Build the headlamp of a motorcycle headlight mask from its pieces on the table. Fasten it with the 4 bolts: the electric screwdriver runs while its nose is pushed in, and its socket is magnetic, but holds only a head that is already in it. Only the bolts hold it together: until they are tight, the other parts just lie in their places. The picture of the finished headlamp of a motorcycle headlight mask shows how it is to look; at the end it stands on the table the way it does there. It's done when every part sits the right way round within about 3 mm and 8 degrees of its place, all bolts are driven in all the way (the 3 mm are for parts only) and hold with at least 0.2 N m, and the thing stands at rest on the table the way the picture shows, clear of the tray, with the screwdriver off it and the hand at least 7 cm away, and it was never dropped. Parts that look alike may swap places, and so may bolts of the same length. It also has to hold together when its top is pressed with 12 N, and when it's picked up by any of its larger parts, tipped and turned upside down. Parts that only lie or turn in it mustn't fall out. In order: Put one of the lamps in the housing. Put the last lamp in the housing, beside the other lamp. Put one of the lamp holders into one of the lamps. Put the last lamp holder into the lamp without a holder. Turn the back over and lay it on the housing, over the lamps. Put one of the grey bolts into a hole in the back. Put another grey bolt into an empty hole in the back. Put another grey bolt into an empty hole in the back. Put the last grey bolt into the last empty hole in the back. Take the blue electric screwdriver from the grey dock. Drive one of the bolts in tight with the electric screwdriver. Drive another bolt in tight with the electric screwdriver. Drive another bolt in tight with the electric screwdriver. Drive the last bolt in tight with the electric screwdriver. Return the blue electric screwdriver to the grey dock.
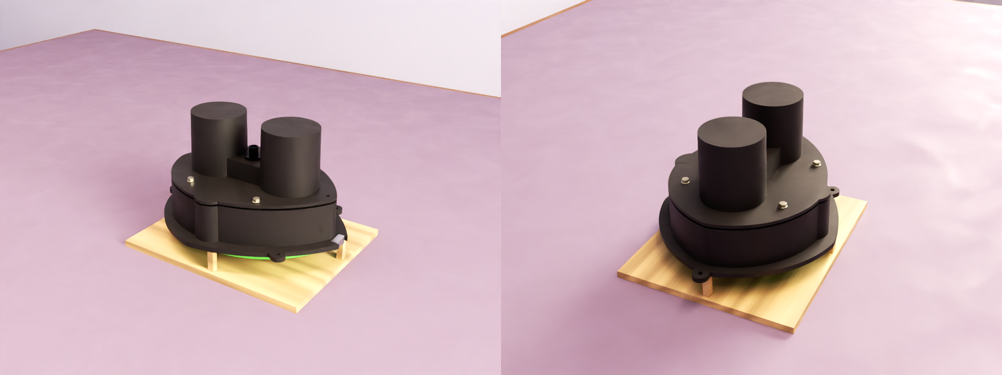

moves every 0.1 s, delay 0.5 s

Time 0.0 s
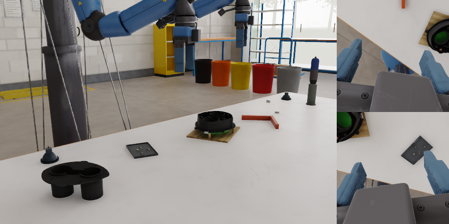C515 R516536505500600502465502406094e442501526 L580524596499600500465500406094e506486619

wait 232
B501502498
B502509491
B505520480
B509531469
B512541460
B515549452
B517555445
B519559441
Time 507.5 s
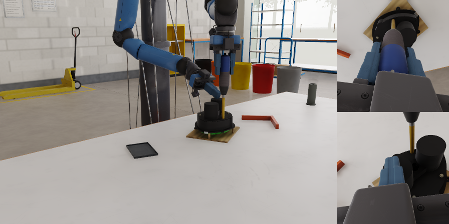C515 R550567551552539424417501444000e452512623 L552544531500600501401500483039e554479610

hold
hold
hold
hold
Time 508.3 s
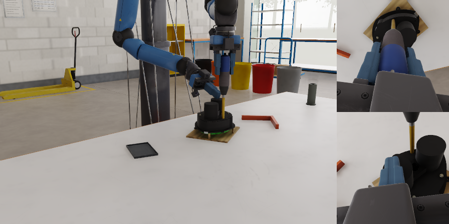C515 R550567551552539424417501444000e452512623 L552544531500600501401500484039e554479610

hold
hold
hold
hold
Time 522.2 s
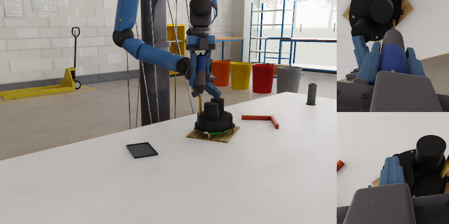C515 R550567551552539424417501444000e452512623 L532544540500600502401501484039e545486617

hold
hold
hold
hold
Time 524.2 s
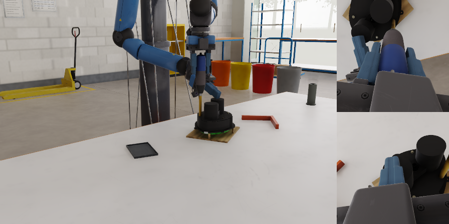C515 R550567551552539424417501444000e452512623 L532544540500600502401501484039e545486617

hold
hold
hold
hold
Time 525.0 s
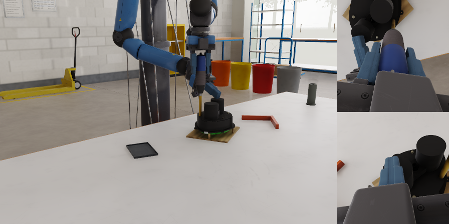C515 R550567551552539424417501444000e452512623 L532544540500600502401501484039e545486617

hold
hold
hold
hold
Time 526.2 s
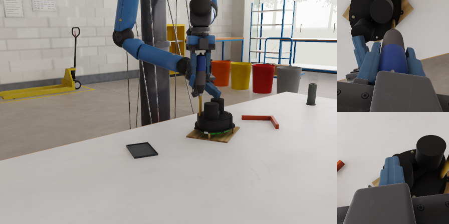C515 R550567551552539424417501444000e452512623 L532544540500600502401501484039e545486617

hold
hold
hold
hold
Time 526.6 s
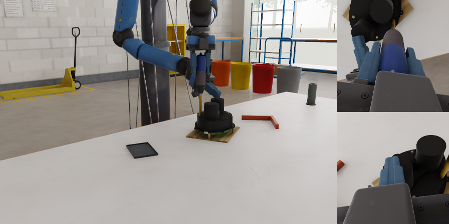C515 R550567551552539424417501444000e452512623 L532544540500600502401501484039e545486617

hold
hold
hold
hold
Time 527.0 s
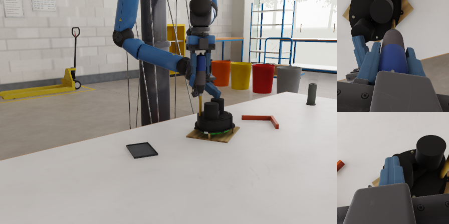C515 R550567551552539424417501444000e452512623 L532544540500600502401501484039e545486617

hold
hold
hold
hold
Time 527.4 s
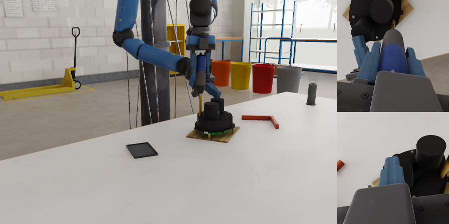C515 R550567551552539424417501444000e452512623 L532544540500600502401501484039e545486617

hold
hold
hold
hold
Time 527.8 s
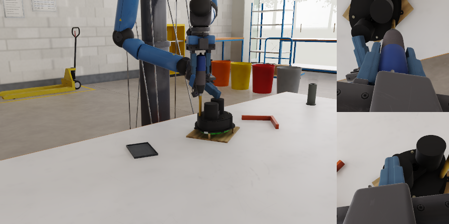C515 R550567551552539424417501444000e452512623 L532544540500600502401501484039e545486617

hold
hold
L501501499
L501496500
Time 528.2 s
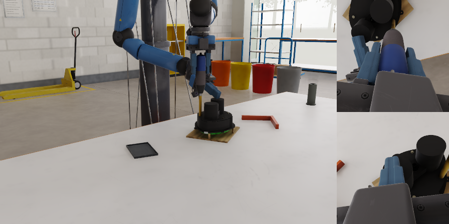C515 R550567551552539424417501444000e452512623 L532544540500600502401501484039e545486617

L501486500
L501472499
L502461500499500501500
L503459504497500501500
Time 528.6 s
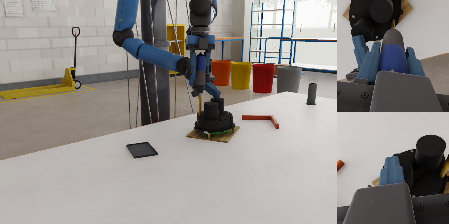C515 R550567551552539424417501444000e452512623 L532544540500600502401501484039e545486617

R497503502 L503465505497500500500
R496499504 L501477503498500500500
R491490510 L500488501
R483480519
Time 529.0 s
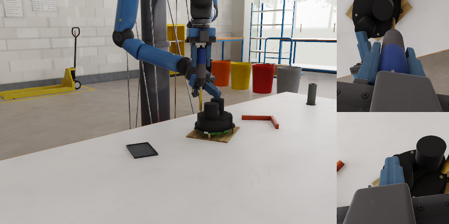C515 R551567550552539424417502444000e452512623 L532535540500600501401500484039e546487618

R478478526 L499498501
R476481529
R478486526
R485491518
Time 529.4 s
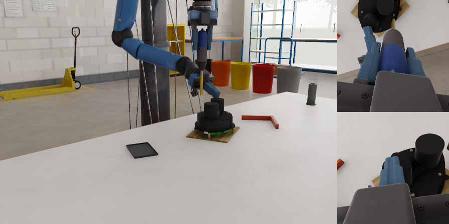C515 R549566552552541425417501444000e451511623 L533523542499600497401498484039e546488619

R493495509
hold
hold
hold
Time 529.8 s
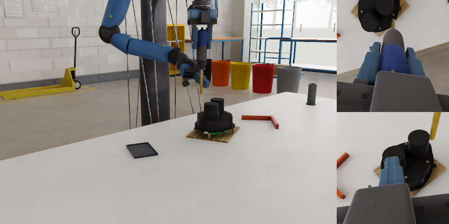C515 R539557563552541425417501444000e437507622 L533522542499600498401499484039e546488619

hold
B500501500
L500498500 B500508500
B499521500
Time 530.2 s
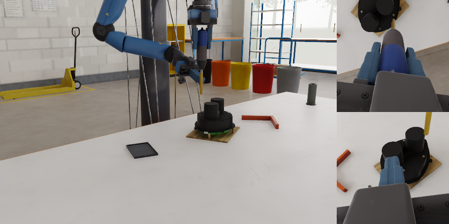C515 R537555567552541425417501444000e431504617 L533522542499600498401499484039e546488619

B498534500
B498541500
B498542500
B498535500
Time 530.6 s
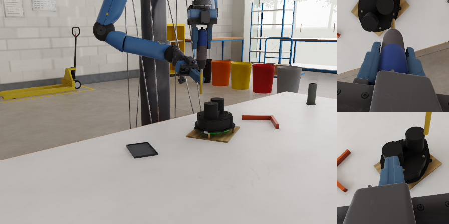C515 R537555567552541425417501444000e431504617 L533522542499600498401499484039e546488619

B499522500
hold
hold
hold
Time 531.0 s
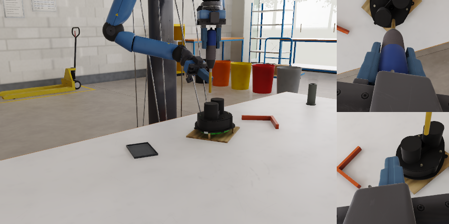C515 R548556577552541425417501444000e441504626 L544522552499600498401499484039e556487627

hold
hold
hold
hold
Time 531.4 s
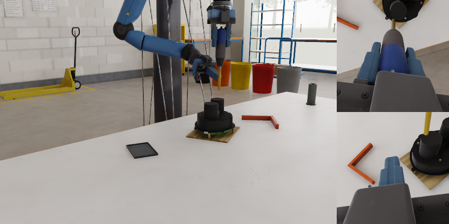C515 R555555583551541425417501444000e449504633 L551522559498600497401498484039e564488635

R499500500
hold
hold
B500500500
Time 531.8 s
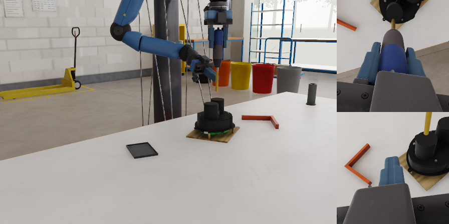C515 R554556582552541425417501444000e448504633 L550522557499600498401499484039e563487634

hold
hold
hold
hold
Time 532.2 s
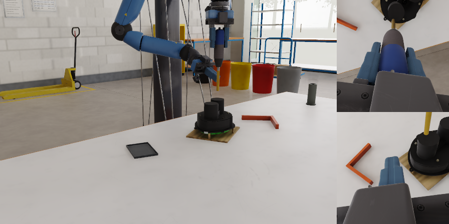C515 R554556582552541425417501444000e449504633 L550522557499600498401499484039e563488634

hold
hold
hold
hold
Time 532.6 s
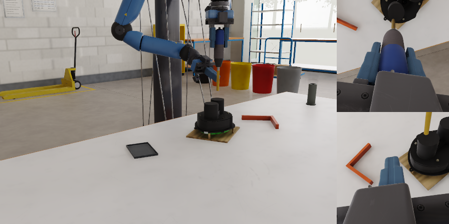C515 R554555583552541425417501444000e449504633 L550522558499600498401498484039e563488634

hold
hold
hold
hold
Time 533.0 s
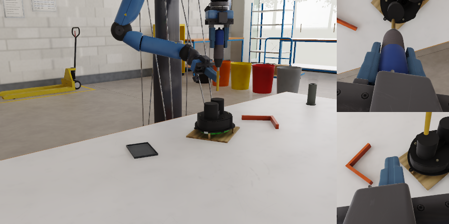C515 R554556582552541425417501444000e449504633 L550522557499600498401499484039e563488634

hold
hold
hold
hold
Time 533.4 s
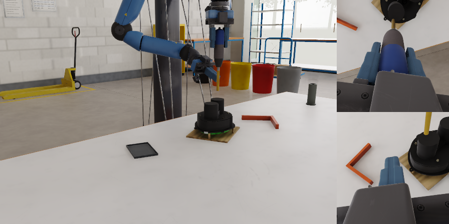C515 R554556582552541425417501444000e449504633 L550522558499600498401498484039e563488634

hold
hold
hold
hold
hold
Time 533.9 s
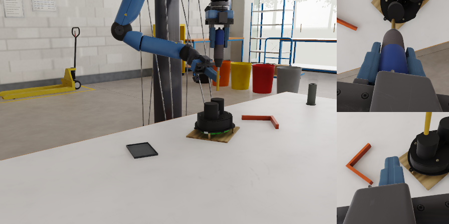C515 R554556582552541425417501444000e449504633 L550522558499600498401499484039e563488634

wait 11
R499500500
R496501496500502502500
R491503490501505505500
R485507481504509511500
R478510475507511516500
R475511473510511518500
R475511475513509519500
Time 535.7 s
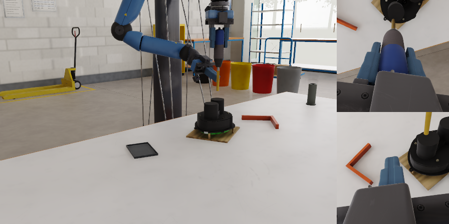C515 R554556582552541425417501444000e449504633 L550522557499600498401499484039e563488634

R477511478516506517500
R479510480518502514500
R481509481519498511500
R483509483519494507500
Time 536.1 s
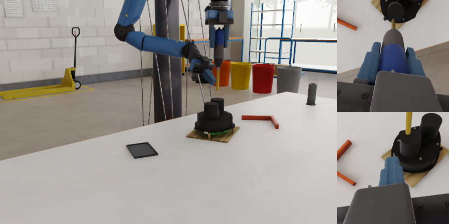C515 R547559575535553423412491454000e452506639 L550522557499600498401499484039e563488634

R485508484518491503500
R487508484516488500500 L500498501
R487507484514485496500 L499498504498500500500
R487505484512483492500 L498499509496500501500
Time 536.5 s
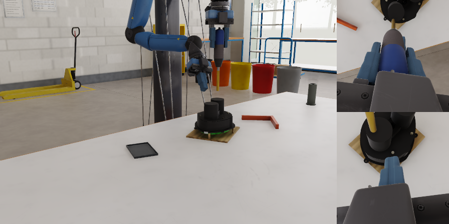C515 R537564565513576436412479457000e465509648 L550522558499600498401498484039e563488634

R488504484509481489500 L496500519493500502500
R490504483505479486500 L492501528491500502500
R491503481501478482500 L485504534493500502500
R493501478497478479500 L480507532496500501500
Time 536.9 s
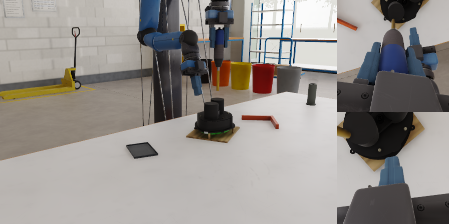C515 R531568557516591461420489441000e479512649 L550522558499600498401498484039e563488634

R495498474494479477500 L481510506505500499500
R499495473491479476500 L484511478513500497500
R508491474488479475500 L491511465513500497500
R518487479487479477500 L497513465508500498500
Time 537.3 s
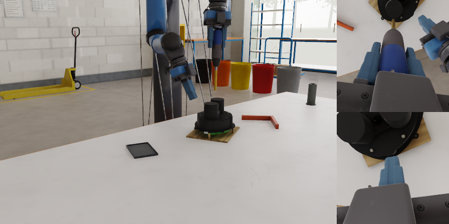C515 R526570549541590482441511420000e489514640 L548523565497599487401495484039e564497645

R524484488488482480500 L501511472504500500500
R526485495490485484500 L502508482
R523492499494491491500 L501505490
R518500499 L500503495
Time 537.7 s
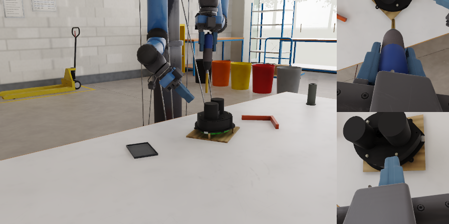C515 R524568539573568494476518405000e490514621 L541527569498600494401497484039e560496645

R512506500 L500501497
R507509500
R503509500
R501506500
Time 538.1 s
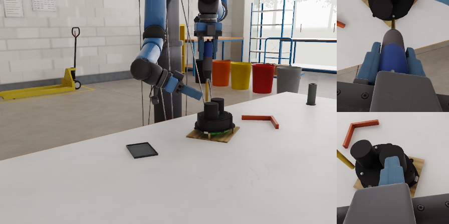C515 R533563531591542507507503400000e488511604 L540533556499600503401500484039e558485632

R500504500
R500503501
hold
R500501501
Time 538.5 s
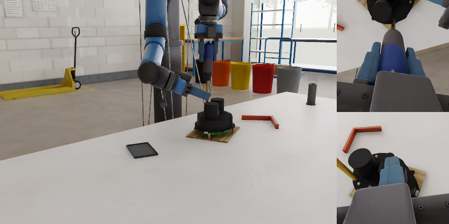C515 R539564532591539509509501400000e489510602 L540534554499600502401499484039e558483631

hold
hold
hold
hold
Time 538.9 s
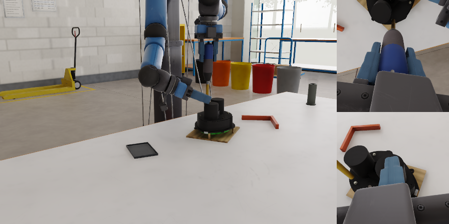C515 R540567531592539509509502400000e489510600 L540534554499600502401499484039e558483631

R500502500
R500503500
R500503501
hold
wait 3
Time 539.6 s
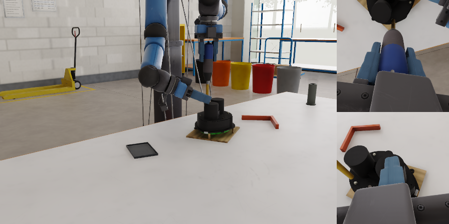C515 R540567531592539509509501400000e489510600 L540534554499600502401499484039e558483631

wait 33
L500499500
L500502501
L500505502
L500509503
L500511504
L500510503
L500507500
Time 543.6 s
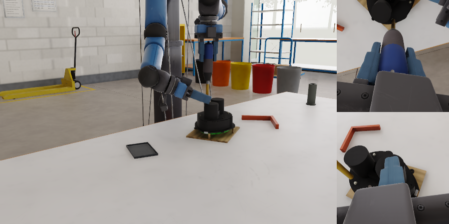C515 R540567531592539509509501400000e489510600 L540534555499600502401499484039e558483631

L500505500
L500503500
L499502500
L499501499
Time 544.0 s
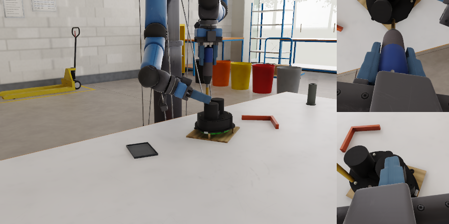C515 R540567531592539509509501400000e489510600 L540539556499600502401500484039e559485633

hold
L500501499
L500502499
L500501499
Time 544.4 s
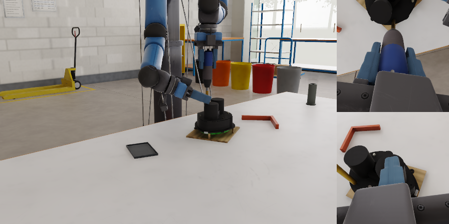C515 R540567531592539509509501400000e489510600 L540541556499600502401499484039e559485633

L500503500
L500505500
L500506499
L500506499
